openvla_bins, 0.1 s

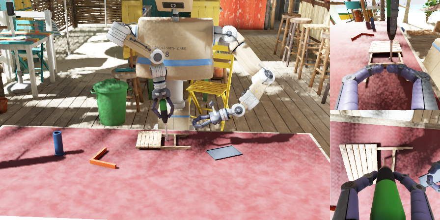R -4 28 1779, 13 94 33, 99 -11 -10, 28, tips 0 -22 145, 0 23 146. L 137 72 1764, -94 31 14, 2 -37 93, 4, tips 0 11 130, 0 -10 130. Base. Camera 828, 0 -93 -37

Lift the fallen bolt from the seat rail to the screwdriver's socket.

127 128 127 128 128 128 26 128 128 128 128 128 128 128 128 128 128 128 128 9 128 128 128 128 128 128 128 128 128
